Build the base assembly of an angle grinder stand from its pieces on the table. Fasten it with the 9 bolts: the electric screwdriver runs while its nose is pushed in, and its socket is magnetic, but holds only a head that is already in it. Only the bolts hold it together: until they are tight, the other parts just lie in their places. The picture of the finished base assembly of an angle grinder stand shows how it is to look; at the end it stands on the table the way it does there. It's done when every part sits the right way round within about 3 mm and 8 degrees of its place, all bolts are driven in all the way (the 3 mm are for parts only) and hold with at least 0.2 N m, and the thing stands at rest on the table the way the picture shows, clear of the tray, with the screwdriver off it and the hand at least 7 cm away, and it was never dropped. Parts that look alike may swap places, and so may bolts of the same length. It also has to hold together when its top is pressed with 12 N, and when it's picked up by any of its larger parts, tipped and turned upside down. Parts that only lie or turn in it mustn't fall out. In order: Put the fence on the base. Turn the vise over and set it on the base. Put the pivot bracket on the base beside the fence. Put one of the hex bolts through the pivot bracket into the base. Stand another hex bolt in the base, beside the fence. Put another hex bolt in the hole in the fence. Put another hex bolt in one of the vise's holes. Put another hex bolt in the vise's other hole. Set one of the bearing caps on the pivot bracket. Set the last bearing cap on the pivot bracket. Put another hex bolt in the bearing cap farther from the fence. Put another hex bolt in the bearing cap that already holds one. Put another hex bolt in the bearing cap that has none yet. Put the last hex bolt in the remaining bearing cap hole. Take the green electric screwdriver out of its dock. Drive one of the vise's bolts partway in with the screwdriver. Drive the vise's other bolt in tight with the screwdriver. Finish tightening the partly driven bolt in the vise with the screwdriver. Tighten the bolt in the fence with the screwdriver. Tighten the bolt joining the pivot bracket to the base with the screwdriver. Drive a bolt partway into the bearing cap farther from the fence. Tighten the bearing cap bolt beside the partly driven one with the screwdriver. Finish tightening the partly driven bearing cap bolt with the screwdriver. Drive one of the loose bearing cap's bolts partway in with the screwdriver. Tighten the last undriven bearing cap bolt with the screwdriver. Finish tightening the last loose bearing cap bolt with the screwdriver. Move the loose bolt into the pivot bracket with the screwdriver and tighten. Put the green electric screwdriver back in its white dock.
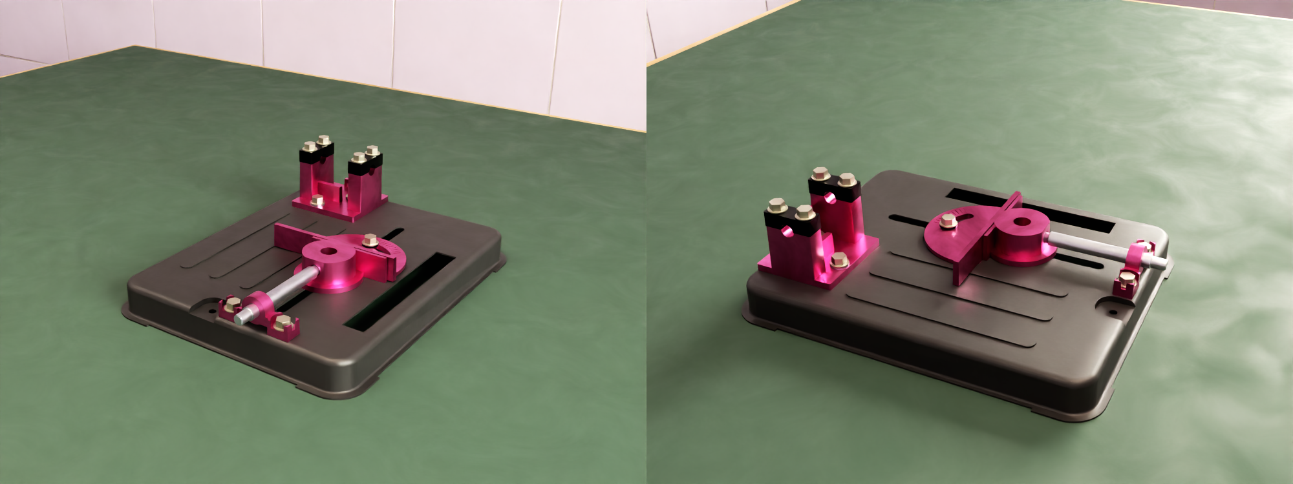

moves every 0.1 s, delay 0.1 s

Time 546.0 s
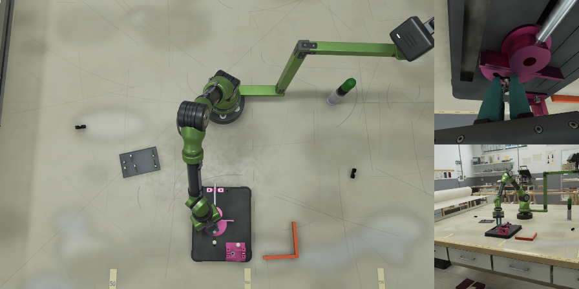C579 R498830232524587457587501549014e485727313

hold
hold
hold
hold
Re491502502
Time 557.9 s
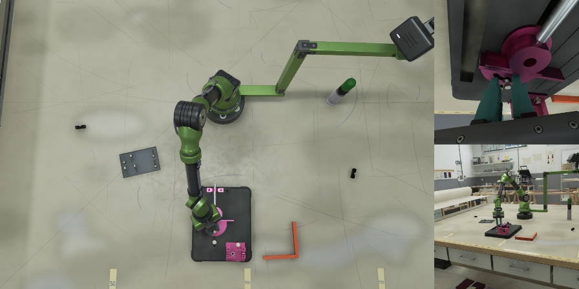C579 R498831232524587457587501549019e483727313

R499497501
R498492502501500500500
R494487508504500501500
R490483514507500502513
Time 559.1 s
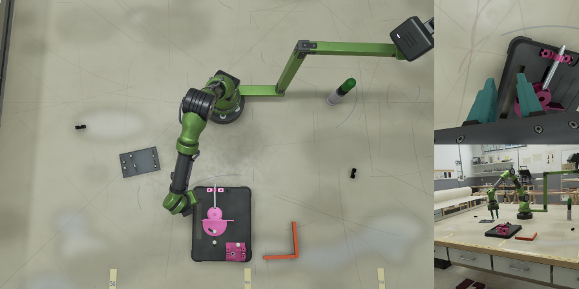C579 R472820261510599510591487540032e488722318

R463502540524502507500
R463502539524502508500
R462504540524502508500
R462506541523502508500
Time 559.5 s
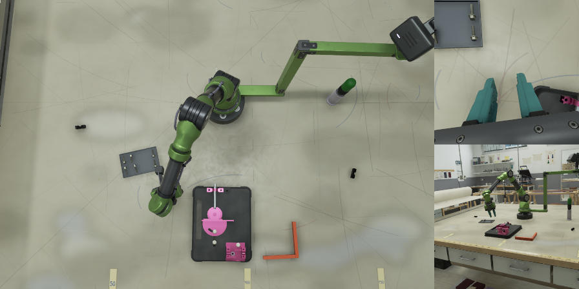C579 R458820276501592539593485533032e486726313

R466510539522502508500
R472512536520501507500
R479514530517500506500
R485514524513500505500
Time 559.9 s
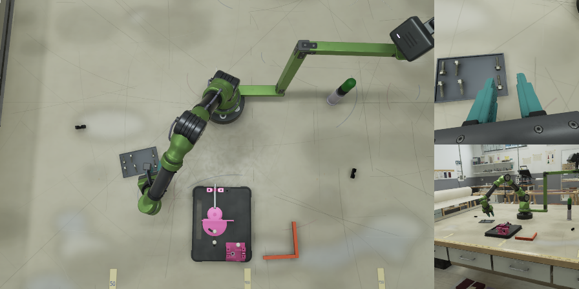C579 R442825295493572569596486524032e481736304

R491512515507500503500
R496508508503500502500
R498505503
R500502501501500500500
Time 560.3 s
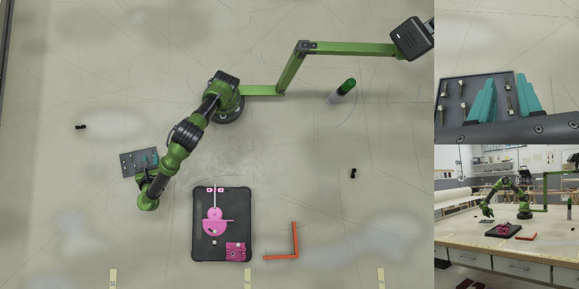C579 R439829301490564576597488523032e480739301

R500500500
hold
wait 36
R500501501500500500487
R500504502
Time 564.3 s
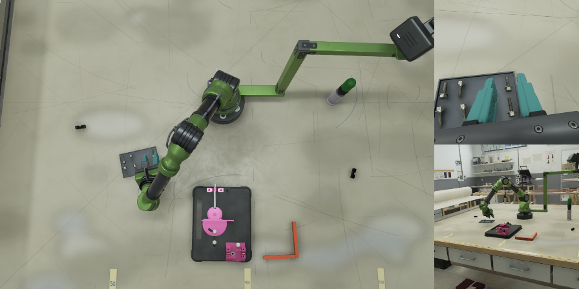C579 R438829301490564577597488523032e480740301

R500507504
R500510506
R499512506499500500500
R499512506
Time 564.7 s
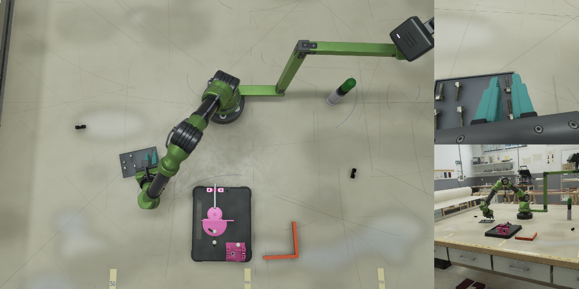C579 R438832303490563577597488523019e479740301

R499510506
R500506504
R500503502
hold
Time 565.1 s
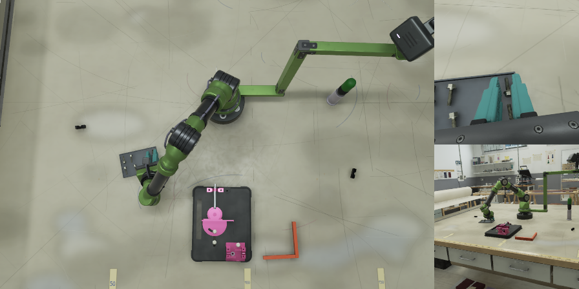C579 R438837305490564576597488523019e478742300

hold
R500500500500500500481
hold
hold
hold
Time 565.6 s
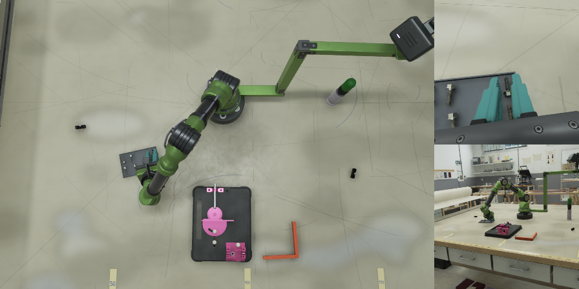C579 R438837305490564576597488523014e478742300

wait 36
R501499500
R501496500
R502491499499502502500
R504486496497505507500
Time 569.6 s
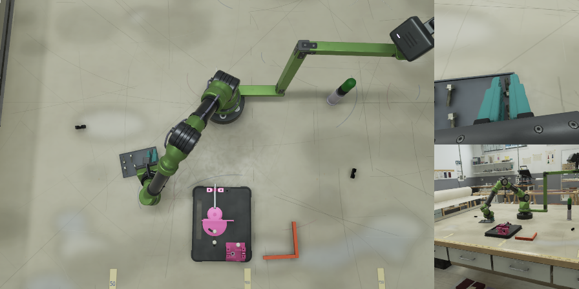C579 R438836305490564576597488523014e478741301

R508482492495508512500
R513480486493512517500
R517480481491515520500
R520484478490518523500
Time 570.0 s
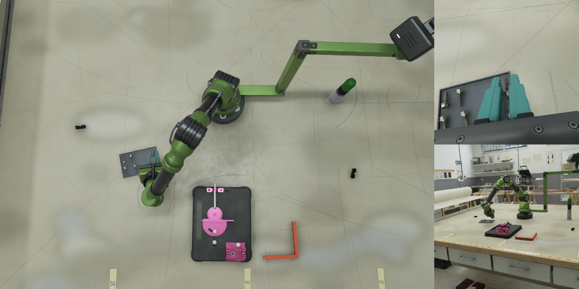C579 R443828300487569571599511508014e486733304

R524488476488520524500
R527491475487521524500
R530493476487521524500
R532494477486522523500
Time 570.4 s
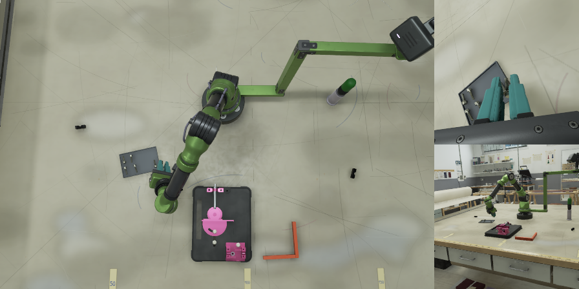C579 R454822290481575563586544474014e496729306

R532494478485522522500
R531495479485523522500
R532496480485524521500
R533497482484524520500
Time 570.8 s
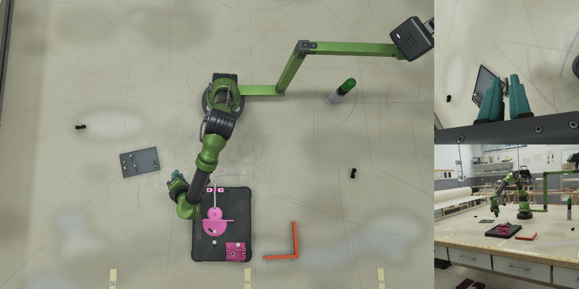C579 R468820280473581553553558438014e506726308

R534498484483524519500
R535500485483524518500
R535502486482524517500
R536503489482524517500
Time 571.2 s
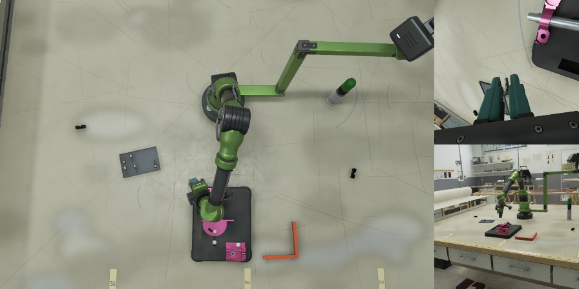C579 R481819274468584544515550415014e514725310

R537504491481524516500
R535506492481524514500
R532507494482523513500
R527508496485519510500e515502503
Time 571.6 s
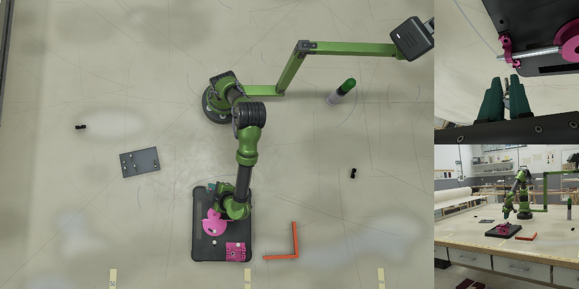C579 R499822269460586531468519407014e526725313

R521508498489514507500
R513507499493509505500
R506506499496505503500
hold
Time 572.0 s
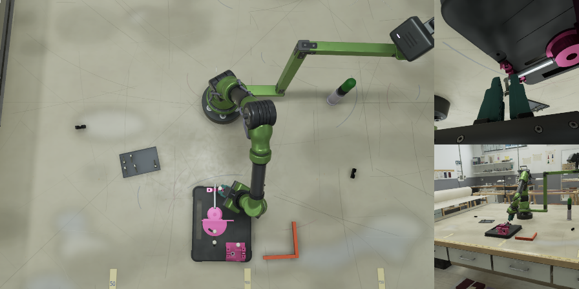C579 R507825268457586526451502413014e529726314

hold
hold
hold
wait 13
R500500500499500500500
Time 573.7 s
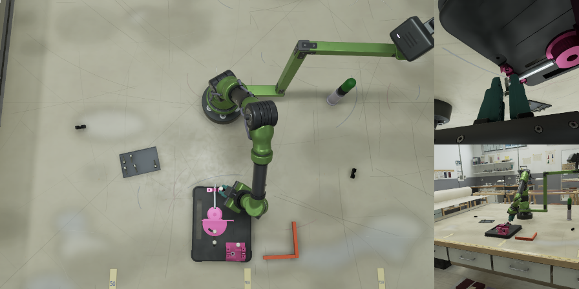C579 R507825268457586526450500414014e530726313

R501500499
R501501498499500501500
R500503498498500501500
R500504499498500501500
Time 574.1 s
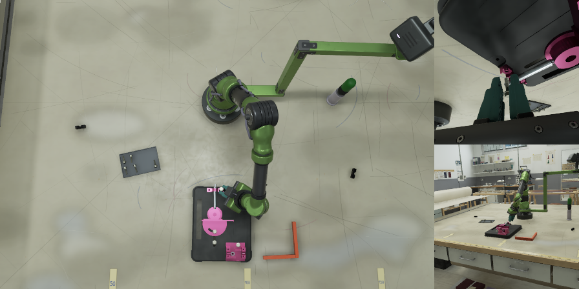C579 R507826268456587524450498414014e531726313

R500504499
R500505499
R500505500
R501504500
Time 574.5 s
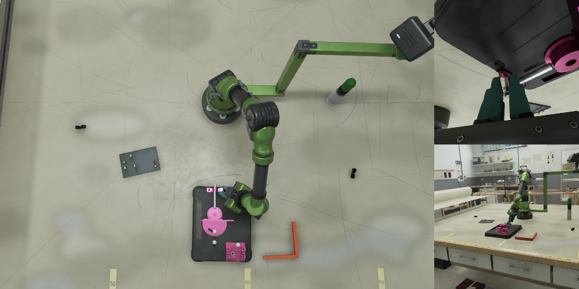C579 R507828267455586523450497414014e531727313

R500504500
R500504500
R500504500
R500503500
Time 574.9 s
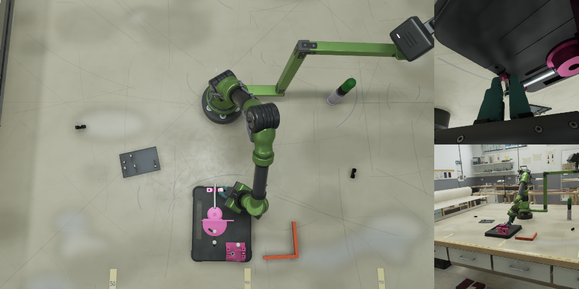C579 R507830267455586523450497414014e531728312

R500503500
R500503500
R500503500
hold
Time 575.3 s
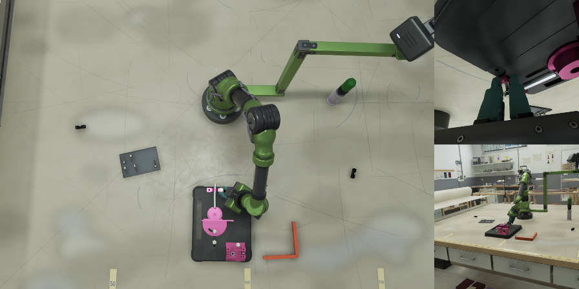C579 R507831267455586523450497414014e532729311

R500500500
hold
hold
hold
hold
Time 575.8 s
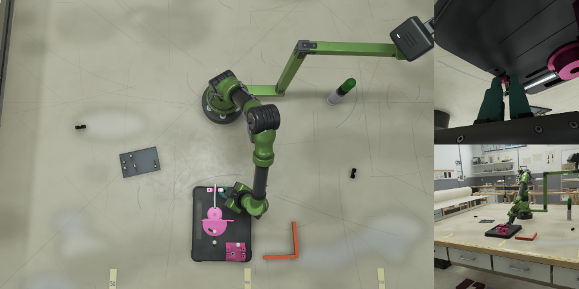C579 R507831267455586523450497414014e532728311

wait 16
R499500500499500501500
R499501500
R500502500
R500502500
R500502500
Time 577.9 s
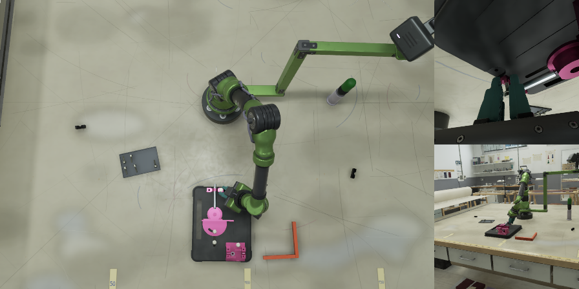C579 R507831267455586522450496414014e532729311

hold
hold
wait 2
Re506501501
hold
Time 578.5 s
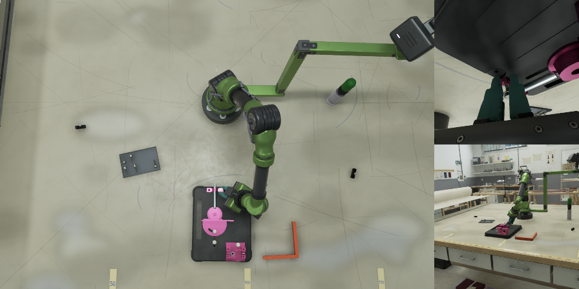C579 R507832267455586522450496414014e533729311

hold
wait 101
R500500500500500500514
R500500500500500500505
hold
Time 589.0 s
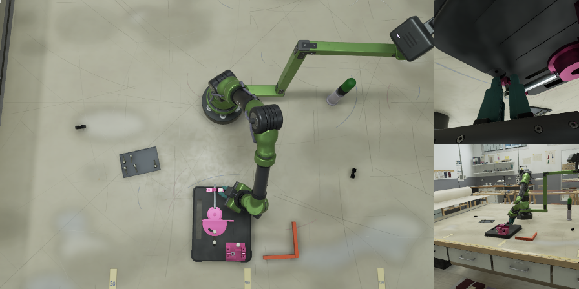C579 R507832267455586522450496414015e534729312

hold
hold
hold
hold
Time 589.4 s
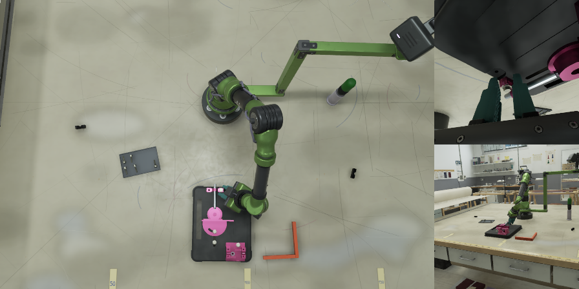C579 R507832267455586522450496414019e534729312

R501496500
R502491499
R503484497
R504478497500500500513
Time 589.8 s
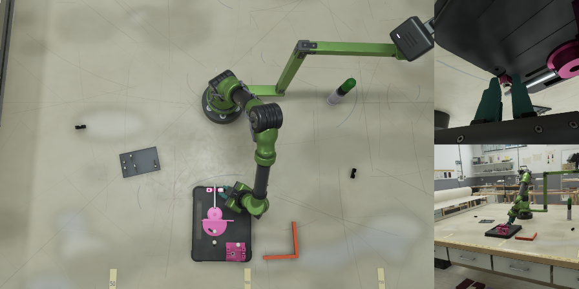C579 R508829267455586522450496414019e533728313

R504475497
R504475498
R503480499
R502486500
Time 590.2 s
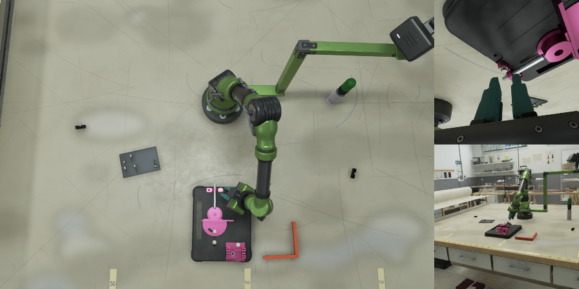C579 R509819266455586522450496414019e532725317

R501493501
hold
hold
hold
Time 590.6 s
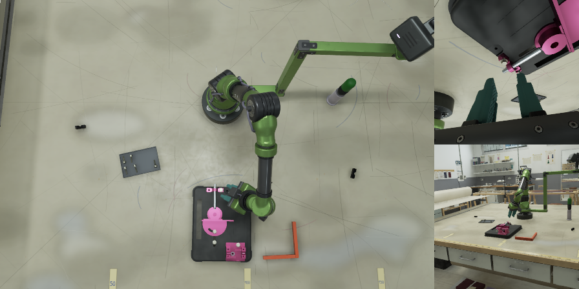C579 R510816266455586522450496414032e531723318

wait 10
R498501500500501499500
R495502501502502498500
R492504504503503496500
R488507506504504494500
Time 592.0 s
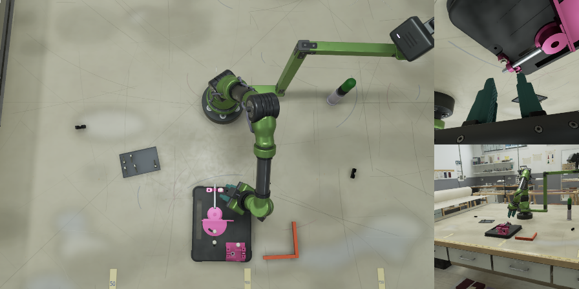C579 R508816266457587525448499415032e530724317

R484509507506506491500
R481510508506507488500
R478511510505508486500e484503488
R476512511505509484500
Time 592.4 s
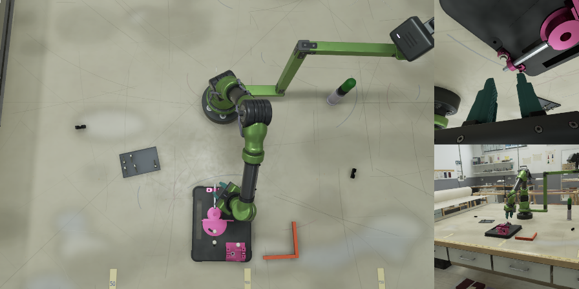C579 R502820269470589534442511419032e525724314

R476512510503510482500
R475512509500512480500e472505488
R472511508497513479500
R470510506494513479500e467506491
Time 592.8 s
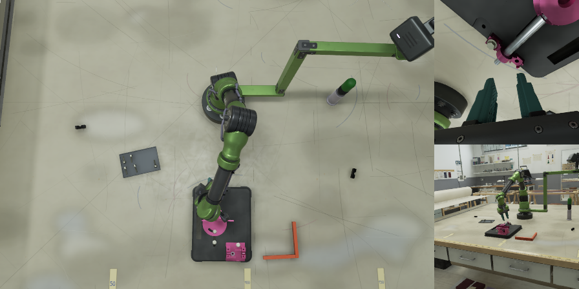C579 R489826274506592540436534431032e511727307

R468509504490513480500
R465508503486513481500e463506497
R461507503483514484500
R458505503481514487500e462506503
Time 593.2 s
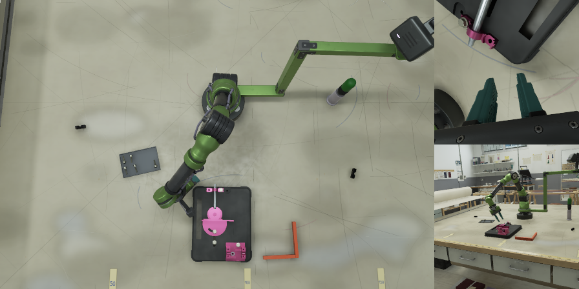C579 R475830276540590519434543438032e494729306

R454503504480514491500
R451502506479515495500e464505510
R450501509479515498500
R451500512480514501500e469505514
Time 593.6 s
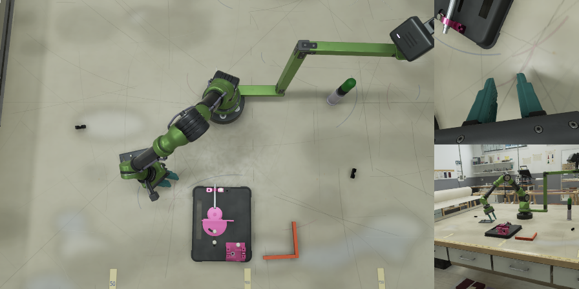C579 R457831278551585486427535441032e482731308

R452500515482513504500
R455500517484512506500e476504514
R459499518486511506500
R465498518489509506500
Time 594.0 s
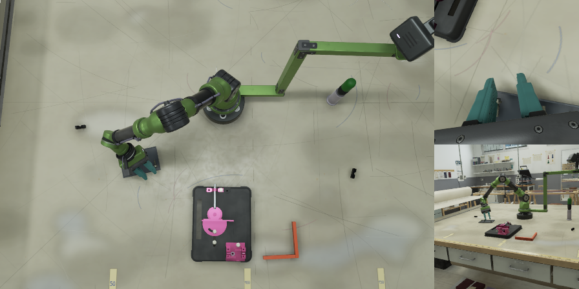C579 R436831284542578453415516450032e469734315

R472498516492508506500
R479499512494506505500e492502506
R486500508497504504500
R493500504499502502500
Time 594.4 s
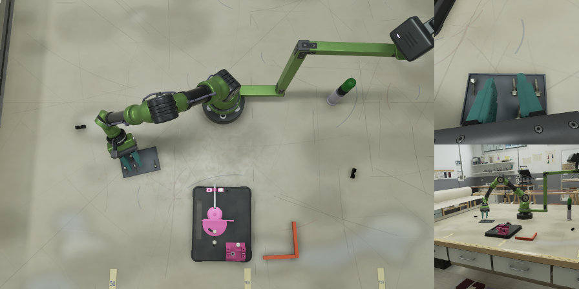C579 R422830291528573438408501460032e462735320

hold
hold
hold
hold
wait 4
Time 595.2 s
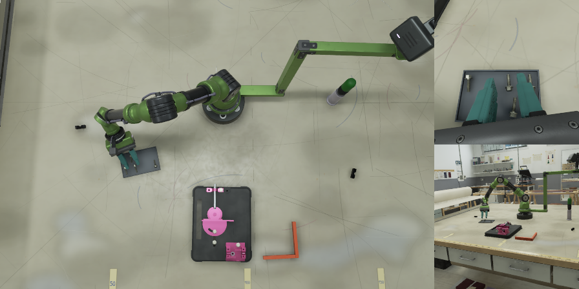C579 R421830292527573438408500461032e462735320

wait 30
R500501500500501500487
R500504498500502500500
R501507497500502500500
R501510496500503500500
R501512496500503500500
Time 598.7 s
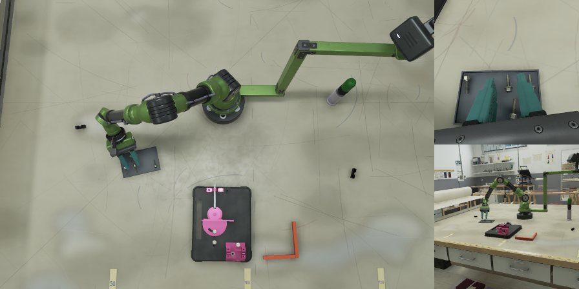C579 R421832291525573437407500464021e462736319

R501513496500502500500
R501511497
R501507497
R500503498
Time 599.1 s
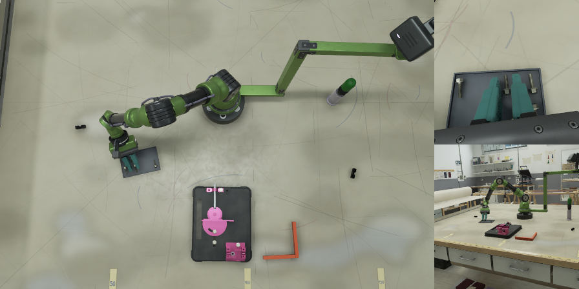C579 R422837290523573436406500466019e461738318

hold
R500500500
R500500500499501500481
hold
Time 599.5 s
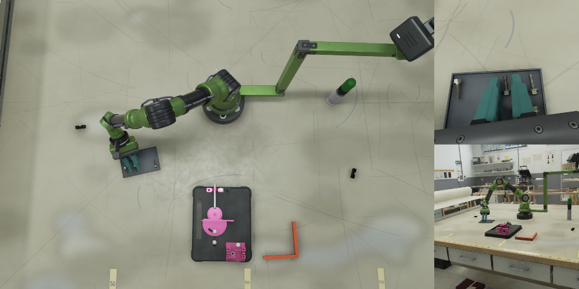C579 R422838289523573436406500467019e460739317

R500500500500500500500
hold
hold
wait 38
R500498500
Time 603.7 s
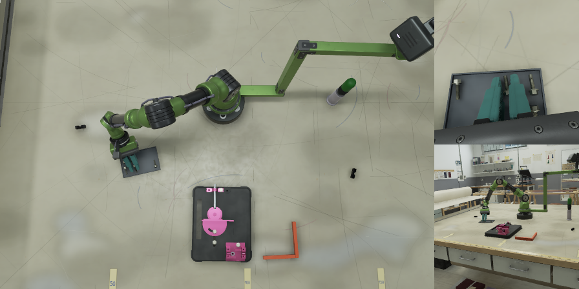C579 R422838289523573436406500467014e460739317

R501495500
R503491499502501498500
R507485497506503496500
R514480495511505494500
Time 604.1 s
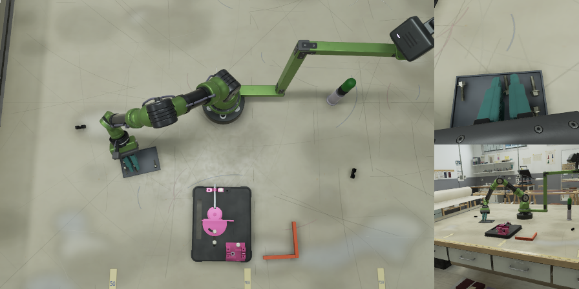C579 R423834289524575438405504469014e464736317

R524477492517508491500
R533478489522511489500
R542483486525513488500
R548488485527514488500
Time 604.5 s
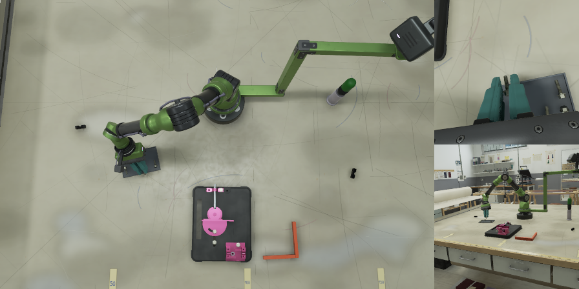C579 R437825284528587460404525489014e483728313

R550492484528515489500
R550494484529516491500
R550495485530517492500e541510480
R550496485530517494500
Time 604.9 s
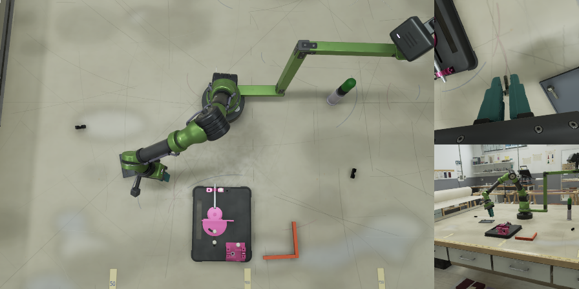C579 R456822278533593488409535520014e498727308

R551499485530516496500
R550502485529516498500
R547504487528516499500
R542506489526514500500
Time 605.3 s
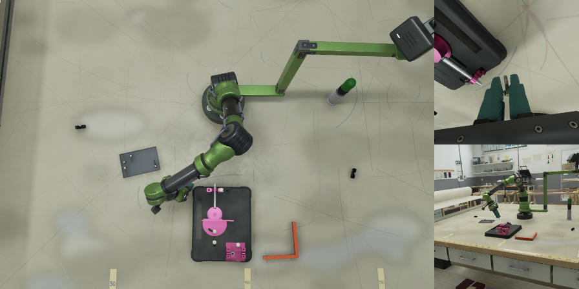C579 R478821272539590521420521555014e513735299

R534508490522511500500
R525508492516508500500
R515507496509505501500
R508506499505502500500
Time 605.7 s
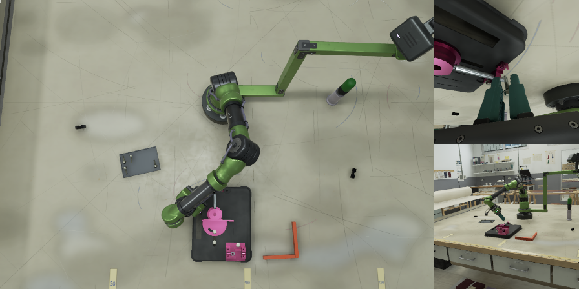C579 R492825268542581541429502571014e519744292

hold
R500501500500500500500
hold
hold
